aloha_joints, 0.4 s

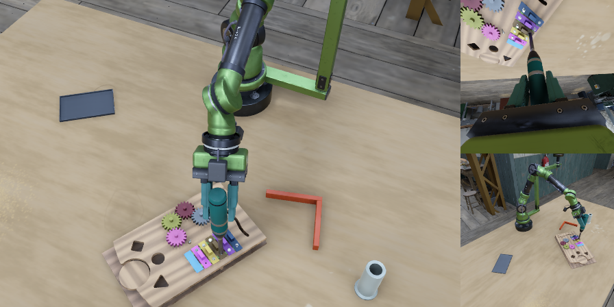R joints -55 22 -46 102 -136 -39 165, 487 167 195, 50 19 -85, -30 95 4, 36. Camera 936 397 993, -57 -26 -78, -42 91 0
[-0.964, 0.379, -0.795, 1.788, -2.375, -0.673, 2.888, 0.38]

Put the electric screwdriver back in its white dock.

[-0.962, 0.378, -0.791, 1.796, -2.372, -0.655, 2.874, 0.00]
